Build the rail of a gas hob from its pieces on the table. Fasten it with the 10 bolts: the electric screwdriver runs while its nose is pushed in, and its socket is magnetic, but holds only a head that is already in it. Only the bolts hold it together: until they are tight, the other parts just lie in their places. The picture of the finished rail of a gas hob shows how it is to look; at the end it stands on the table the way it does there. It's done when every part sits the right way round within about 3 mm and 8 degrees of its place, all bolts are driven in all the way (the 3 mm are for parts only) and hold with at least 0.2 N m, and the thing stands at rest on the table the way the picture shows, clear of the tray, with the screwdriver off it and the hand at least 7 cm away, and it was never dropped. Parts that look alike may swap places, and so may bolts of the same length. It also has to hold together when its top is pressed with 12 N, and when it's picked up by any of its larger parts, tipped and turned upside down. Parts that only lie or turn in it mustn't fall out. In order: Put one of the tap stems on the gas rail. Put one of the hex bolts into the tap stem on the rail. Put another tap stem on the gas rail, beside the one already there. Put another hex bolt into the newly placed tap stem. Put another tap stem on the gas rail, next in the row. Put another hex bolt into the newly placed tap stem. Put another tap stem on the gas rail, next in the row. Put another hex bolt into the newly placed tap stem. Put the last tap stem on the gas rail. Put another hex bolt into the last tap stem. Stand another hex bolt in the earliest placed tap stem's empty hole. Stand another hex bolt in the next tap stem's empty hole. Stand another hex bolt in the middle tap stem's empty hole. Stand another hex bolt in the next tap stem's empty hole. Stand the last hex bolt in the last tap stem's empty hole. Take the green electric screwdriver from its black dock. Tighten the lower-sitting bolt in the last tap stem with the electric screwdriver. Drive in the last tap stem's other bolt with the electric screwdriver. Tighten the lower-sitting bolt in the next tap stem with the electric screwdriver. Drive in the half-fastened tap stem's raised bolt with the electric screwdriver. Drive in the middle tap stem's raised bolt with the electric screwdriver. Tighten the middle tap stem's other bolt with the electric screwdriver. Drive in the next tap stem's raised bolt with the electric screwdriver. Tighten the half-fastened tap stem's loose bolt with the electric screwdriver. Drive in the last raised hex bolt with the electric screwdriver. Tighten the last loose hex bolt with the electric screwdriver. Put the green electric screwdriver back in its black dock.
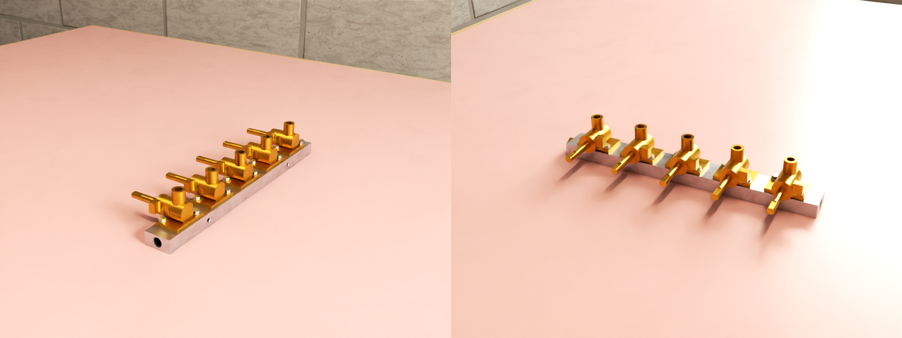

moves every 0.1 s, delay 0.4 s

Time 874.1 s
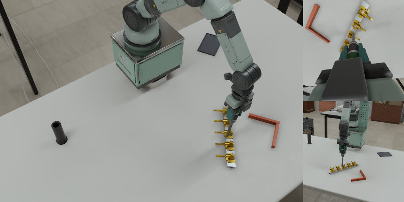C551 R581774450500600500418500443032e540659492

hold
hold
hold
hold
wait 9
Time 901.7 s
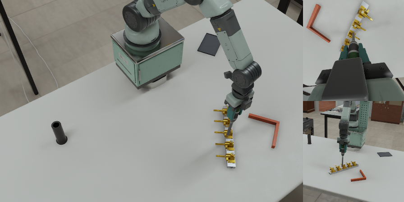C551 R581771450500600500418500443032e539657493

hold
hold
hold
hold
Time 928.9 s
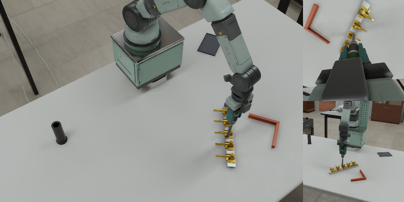C551 R582776449500600500418500443032e541660491

hold
R499505501
hold
hold
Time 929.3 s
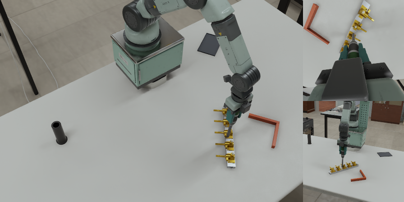C551 R581777450500600500418500443032e541660491

hold
R499505501
hold
R499505501
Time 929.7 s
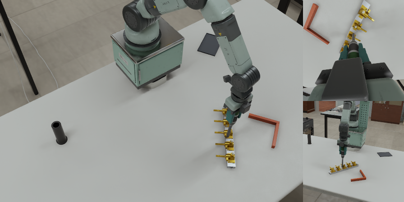C551 R581777450500600500418500443032e541660491

hold
hold
R499505501
hold
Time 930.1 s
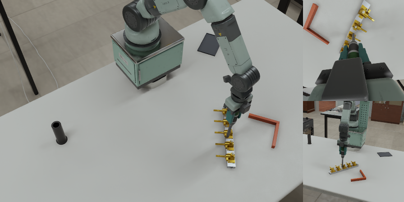C551 R581777450500600500418500443032e541660491

hold
R499505501
hold
hold
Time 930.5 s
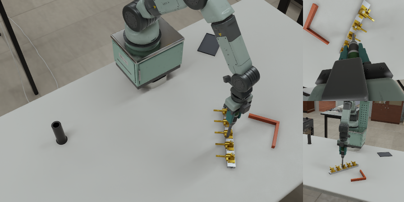C551 R581777450500600500418500443032e542660491

R499505501
hold
R499505501
hold
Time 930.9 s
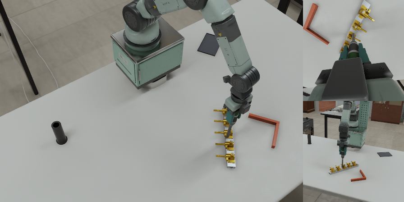C551 R581778450500600500418500443032e542660491

hold
R499505501
hold
R499505501
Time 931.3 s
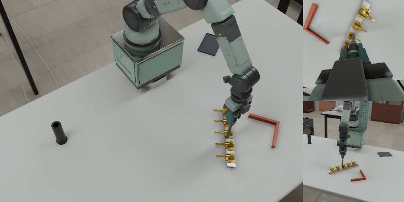C551 R581778450500600500418500443032e542661491

hold
R499505501
hold
hold
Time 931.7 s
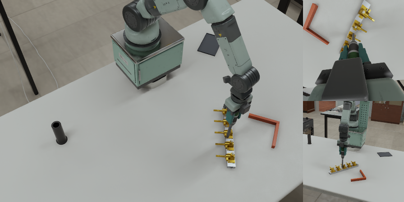C551 R581778450500600500418500443032e542661490

R499505501
hold
hold
hold
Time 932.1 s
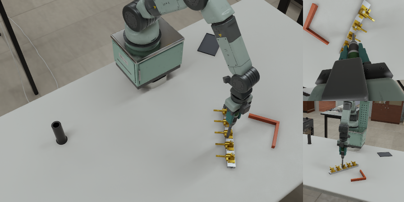C551 R581778450500600500418500443032e542661490

hold
hold
hold
hold
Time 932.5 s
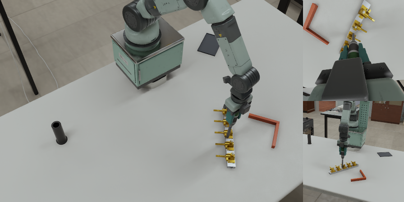C551 R581778450500600500418500443032e542661490

hold
R499506501
hold
hold
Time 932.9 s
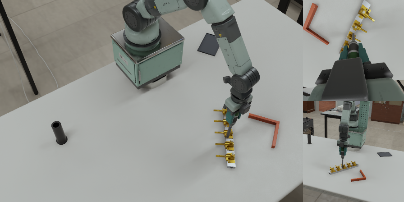C551 R581778450500600500418500443032e542661490

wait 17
R499497501
R500481500
R500470500
R500469499
R503477502
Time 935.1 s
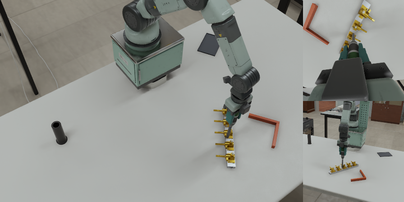C551 R581778450500600500418500443032e542661490

R508487509
R512495515
R512499517
R511501514
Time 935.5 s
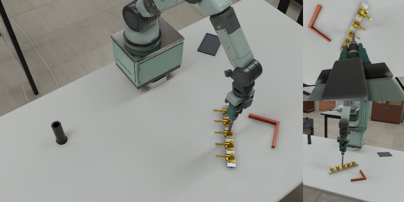C551 R581768450500600500418500443032e539656494

hold
hold
hold
hold
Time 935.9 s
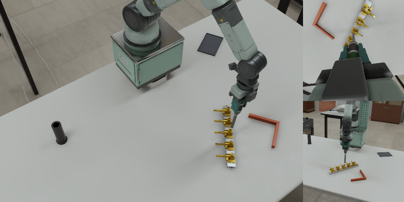C551 R585765455500600500418500443032e540654497

hold
hold
hold
hold
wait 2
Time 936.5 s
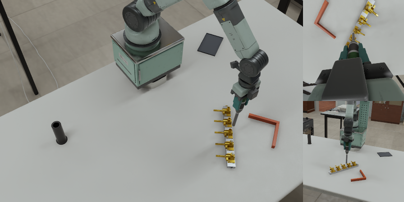C551 R587766456500600500418500443032e540654498

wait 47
R499502501
R498509503
R498513503
R499512502
R500510500
R500509500
R500507500
R500505500
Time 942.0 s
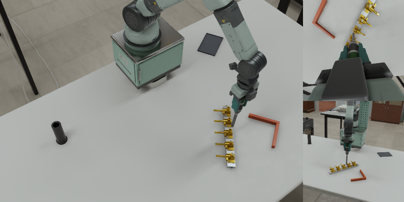C551 R586769457500600500418500443032e541655497

R500504500
R500504500
R500503500
R500503500
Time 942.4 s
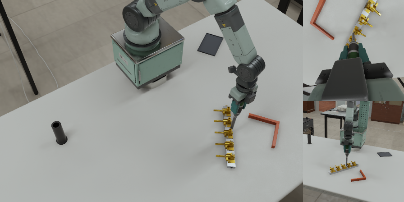C551 R586773457500600500418500443032e543657496

R499504500
R499506500
R500506500
hold
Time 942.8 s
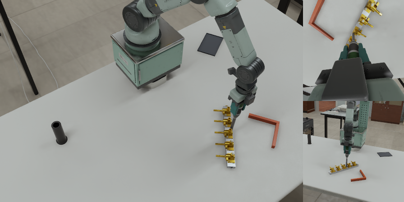C551 R586775457500600500418500443032e543658496

hold
R499503501
hold
hold
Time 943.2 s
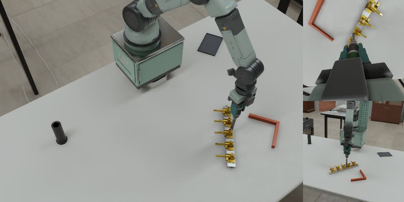C551 R586776457500600500418500443032e544659495

hold
hold
hold
hold
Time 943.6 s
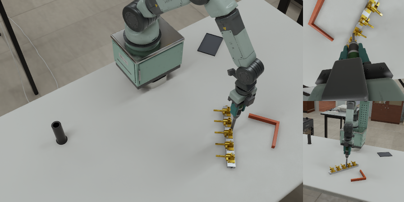C551 R586776457500600500418500443032e544659495

hold
hold
hold
hold
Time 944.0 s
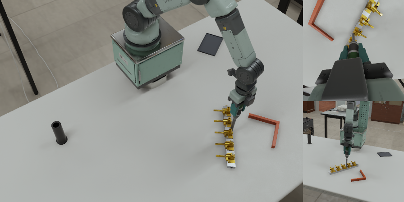C551 R586776457500600500418500443032e544659495

hold
hold
R499504500
hold
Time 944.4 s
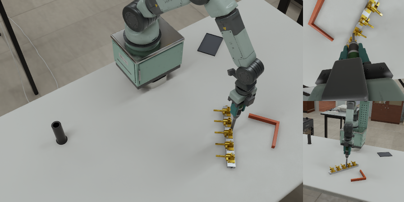C551 R586776457500600500418500443032e544659495

R499504501
hold
R499504501
R499505501
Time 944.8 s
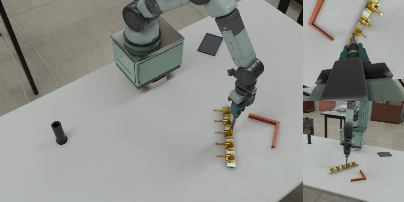C551 R586777457500600500418500443032e544659495

hold
hold
hold
R499505501
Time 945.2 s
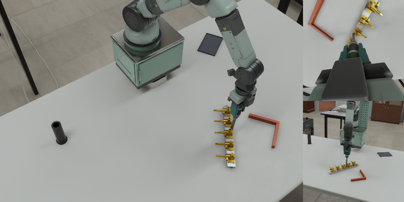C551 R586777457500600500418500443032e544659495

hold
hold
R499505501
hold
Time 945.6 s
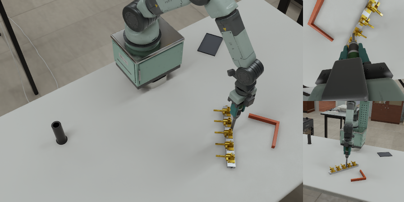C551 R586777457500600500418500443032e544659495

hold
hold
R499505501
hold
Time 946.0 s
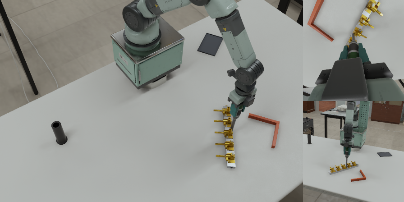C551 R586777457500600500418500443032e544659495

hold
hold
R499505501
hold
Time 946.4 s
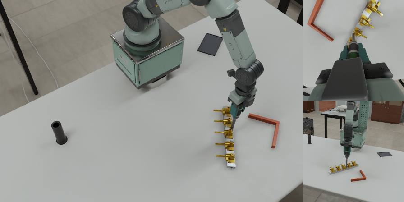C551 R586778457500600500418500443032e544660495

hold
R499505501
hold
hold
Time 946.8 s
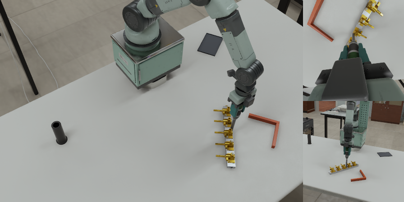C551 R586778457500600500418500443032e544660495

R499505501
hold
hold
R499505501
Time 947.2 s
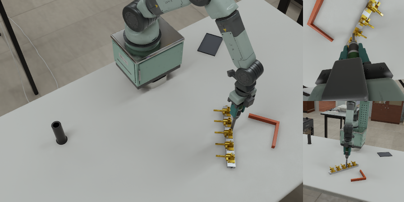C551 R586778457500600500418500443032e544660495

hold
hold
hold
hold
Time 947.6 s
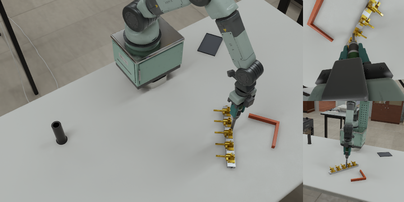C551 R586778457500600500418500442032e545660495

hold
hold
hold
hold
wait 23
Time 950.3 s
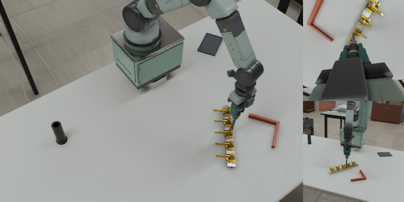C551 R586778457500600500418500443032e545660495

hold
hold
hold
hold
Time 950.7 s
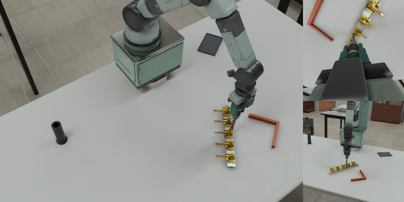C551 R586778457500600500418500443032e545660495

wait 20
R499504501
R499490500
R500473499
R500465499
R501467498
R499477488
R497490477
R497497470
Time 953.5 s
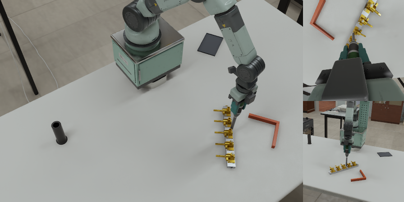C551 R586771457500600500418500443032e543657496

R497499469
R496501468
R496501470
R498501481
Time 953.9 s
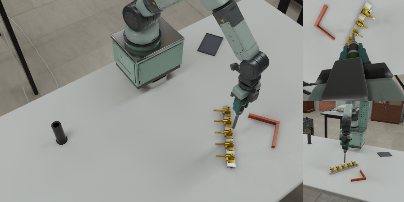C551 R586763450500600500418500443032e539655496

R499500493
hold
hold
hold
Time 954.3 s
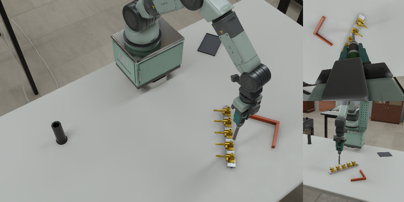C551 R584764437500600500418500443032e539660489

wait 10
R500500501
R498503505
R496505508
R497505505
R499504502
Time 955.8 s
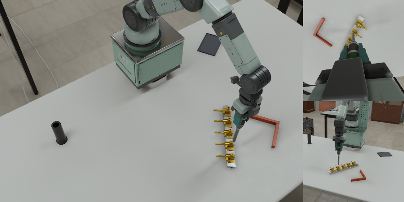C551 R584764437500600500418500443032e539661488

R500504501
R500504500
R500504500
R499503500
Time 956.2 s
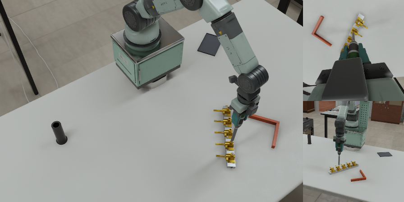C551 R583766439500600500418500443032e539660489

R499504501
R499505501
hold
hold
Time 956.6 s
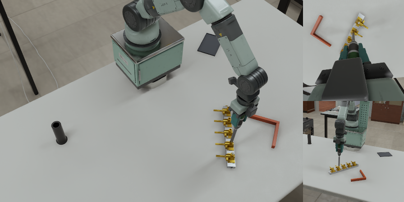C551 R583768439500600500418500443032e540661488

hold
hold
hold
hold
